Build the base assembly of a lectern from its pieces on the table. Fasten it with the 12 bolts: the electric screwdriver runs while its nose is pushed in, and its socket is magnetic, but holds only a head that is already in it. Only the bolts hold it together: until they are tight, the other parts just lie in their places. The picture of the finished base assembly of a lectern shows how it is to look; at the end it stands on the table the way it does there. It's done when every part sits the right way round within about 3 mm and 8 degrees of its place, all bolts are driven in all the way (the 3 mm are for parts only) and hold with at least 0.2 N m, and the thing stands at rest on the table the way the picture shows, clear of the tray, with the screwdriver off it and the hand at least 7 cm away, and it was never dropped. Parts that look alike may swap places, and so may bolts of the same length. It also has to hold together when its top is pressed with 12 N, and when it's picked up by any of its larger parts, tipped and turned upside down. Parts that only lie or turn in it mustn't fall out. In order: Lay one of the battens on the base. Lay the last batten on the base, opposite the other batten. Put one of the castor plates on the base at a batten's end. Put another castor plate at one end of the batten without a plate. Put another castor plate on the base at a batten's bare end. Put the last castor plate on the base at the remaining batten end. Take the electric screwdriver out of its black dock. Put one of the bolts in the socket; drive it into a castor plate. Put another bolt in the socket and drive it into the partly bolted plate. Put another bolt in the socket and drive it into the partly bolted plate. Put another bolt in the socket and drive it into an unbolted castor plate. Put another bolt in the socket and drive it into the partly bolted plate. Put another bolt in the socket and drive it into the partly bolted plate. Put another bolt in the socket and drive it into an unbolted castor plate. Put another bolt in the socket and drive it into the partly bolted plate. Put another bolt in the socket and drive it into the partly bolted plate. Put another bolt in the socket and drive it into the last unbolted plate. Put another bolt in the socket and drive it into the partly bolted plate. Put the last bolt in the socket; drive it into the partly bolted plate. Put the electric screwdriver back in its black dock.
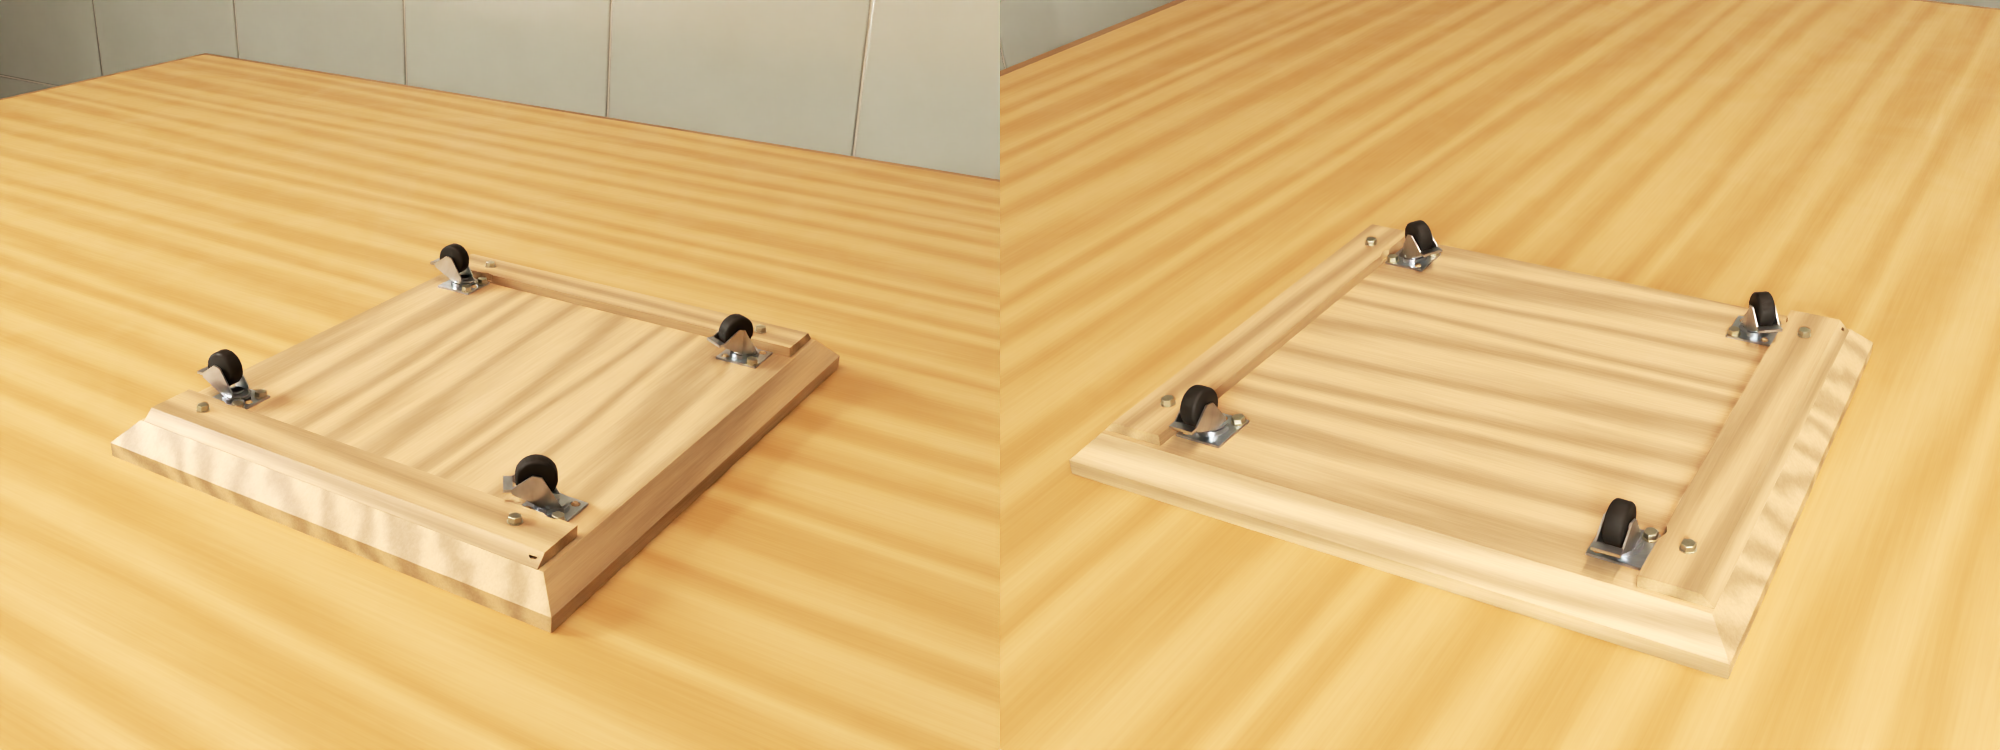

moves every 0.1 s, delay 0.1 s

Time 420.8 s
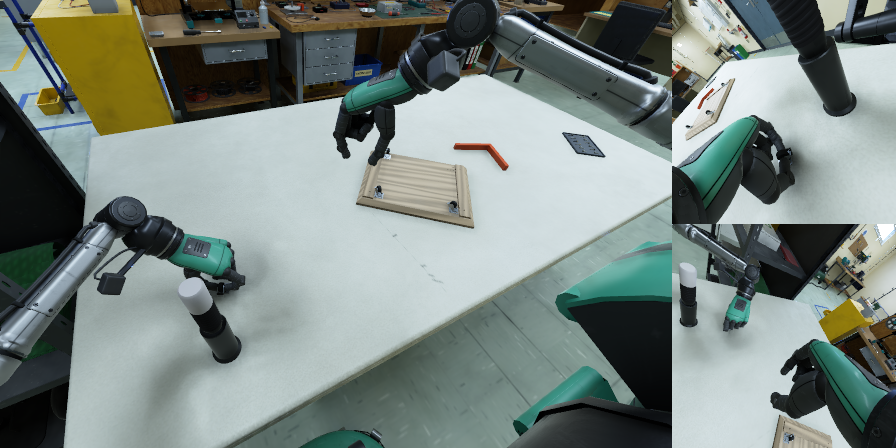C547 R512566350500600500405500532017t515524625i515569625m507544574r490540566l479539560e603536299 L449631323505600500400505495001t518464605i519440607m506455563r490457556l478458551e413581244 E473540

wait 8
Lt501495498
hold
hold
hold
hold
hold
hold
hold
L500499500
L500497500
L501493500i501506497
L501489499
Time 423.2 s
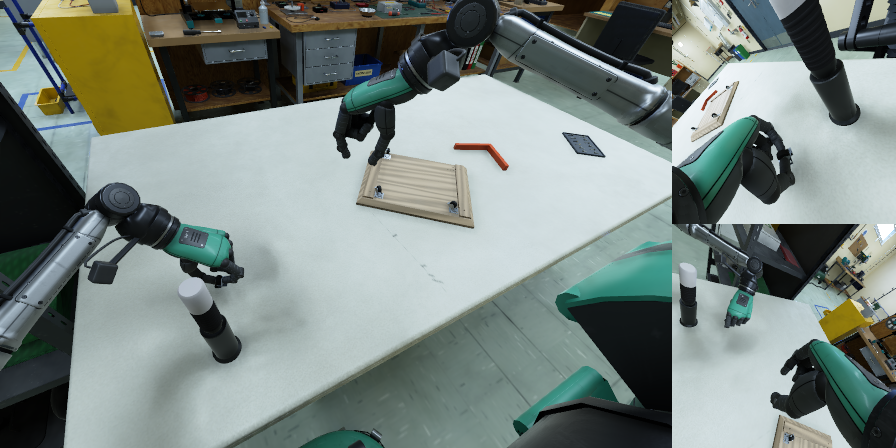C547 R512566350500600500405500532017t515524625i515569625m507544574r490540566l479539560e603536299 L450621323503600498400503491001t518464605i519441607m506455563r490457556l478458551e411579245 E473540

L499482503488483510500
L500486503487482510500
L499488505487481510500
L498489506488480510500
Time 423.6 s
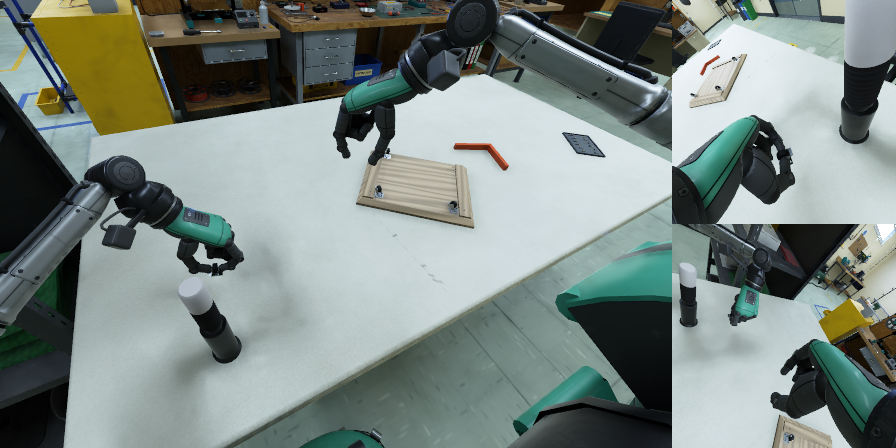C547 R512566350500600500405500532017t515524625i515569625m507544574r490540566l479539560e603536299 L449615324492597478407485466001t518464605i519441607m506455563r490457556l478458551e411574249 E473540

L499489506489480511500
L499489505490479511500
L499488506492478511500
L499487506493478511500
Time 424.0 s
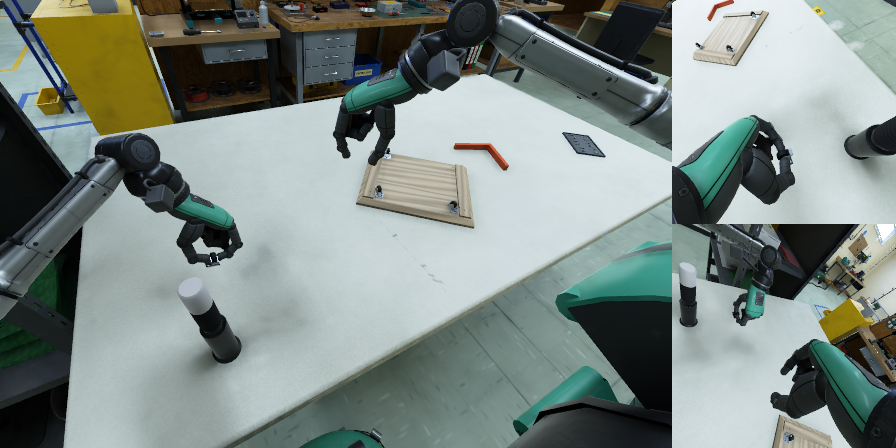C547 R512566350500600500405500532017t515524625i515569625m507544574r490540566l479539560e603536299 L448610326487591460426464443001t518464605i519441607m506455563r490457556l478458551e413569254 E473540

L499487507494478510500
L498487507495478510500
L498488507497478511500e499484509
L499487508498478511500
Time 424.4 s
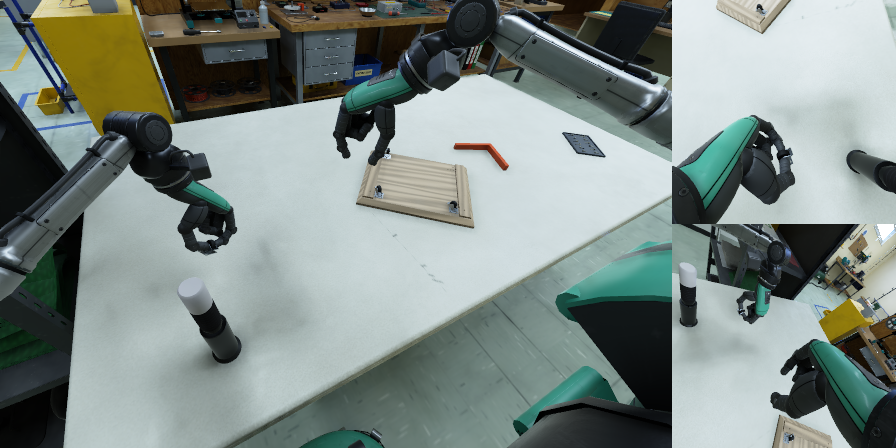C547 R512566350500600500405500532017t515524625i515569625m507544574r490540566l479539560e603536299 L447604329488585449455450426001t518464605i519441607m506455563r490457556l478458551e415564258 E473540

L498486509499477510500e502484509
L499486510500477510500
L498486510501477510500e502483508
L498486509502477510500
